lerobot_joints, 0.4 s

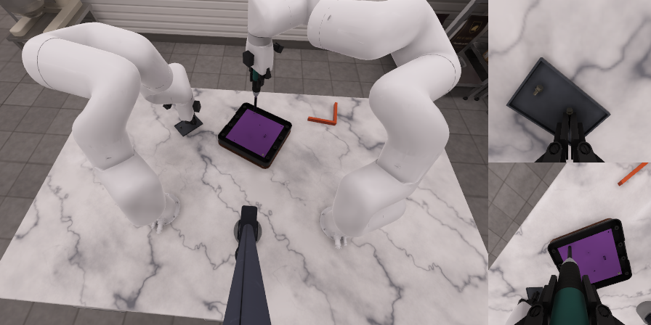R joints 26 21 12 87 -5 72 86, 529 6 243, 0 0 -100, -74 -67 1, 34. L joints 40 15 -34 140 17 29 77, 476 295 28, 0 0 -100, 100 -9 0, 3. Camera -98 5 787, 44 4 -90, 8 -100 0
{"right_j1.pos": 26.1, "right_j2.pos": 21.1, "right_j3.pos": 11.9, "right_j4.pos": 87.4, "right_j5.pos": -4.8, "right_j6.pos": 72.3, "right_j7.pos": 86.2, "right_grip.pos": 38, "left_j1.pos": 40.2, "left_j2.pos": 15.2, "left_j3.pos": -33.7, "left_j4.pos": 139.5, "left_j5.pos": 17.5, "left_j6.pos": 28.9, "left_j7.pos": 77.1, "left_grip.pos": 3}

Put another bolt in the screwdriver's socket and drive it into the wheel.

{"right_j1.pos": 26.4, "right_j2.pos": 21.6, "right_j3.pos": 12.0, "right_j4.pos": 86.9, "right_j5.pos": -4.9, "right_j6.pos": 72.3, "right_j7.pos": 86.5, "right_grip.pos": 0, "left_j1.pos": 40.2, "left_j2.pos": 15.2, "left_j3.pos": -33.7, "left_j4.pos": 139.5, "left_j5.pos": 17.5, "left_j6.pos": 28.9, "left_j7.pos": 77.1, "left_grip.pos": 0}
